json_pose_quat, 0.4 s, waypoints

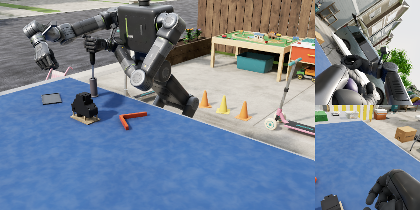R 595 9 997, -36 37 -85, 71 71 1, 0, tips 18 37 106, 18 57 108, 7 43 73, -10 40 66, -21 39 59. L 352 -144 1074, 75 -64 15, -63 -77 -10, 0, tips 35 -63 103, 20 -36 69, 6 -35 69, -9 -31 65, -22 -33 59. Base. Camera 1397 1328 1423, -69 -62 -38, -66 75 0
{"right": {"position": [0.595, 0.009, 0.997], "rotation": [0.250, -0.368, -0.889, -0.107], "gripper": 0.000, "thumb": [0.018, 0.037, 0.106], "index": [0.018, 0.057, 0.108], "middle": [0.007, 0.043, 0.073], "ring": [-0.010, 0.040, 0.066], "little": [-0.021, 0.039, 0.059]}, "left": {"position": [0.352, -0.144, 1.074], "rotation": [0.225, 0.599, -0.255, 0.725], "gripper": 0.000, "thumb": [0.035, -0.063, 0.103], "index": [0.020, -0.036, 0.069], "middle": [0.006, -0.035, 0.069], "ring": [-0.009, -0.031, 0.065], "little": [-0.022, -0.033, 0.059]}, "base": [0.000, 0.000, 0.000]}

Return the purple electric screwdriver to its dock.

{"right": {"position": [0.595, 0.010, 0.997], "rotation": [0.249, -0.368, -0.889, -0.107], "index": [0.019, 0.056, 0.108], "ring": [-0.010, 0.040, 0.065]}, "left": {"position": [0.353, -0.145, 1.063], "rotation": [0.224, 0.601, -0.256, 0.723], "thumb": [0.035, -0.066, 0.102], "index": [0.021, -0.046, 0.055], "middle": [0.006, -0.044, 0.060], "ring": [-0.010, -0.041, 0.055], "little": [-0.021, -0.041, 0.049]}}
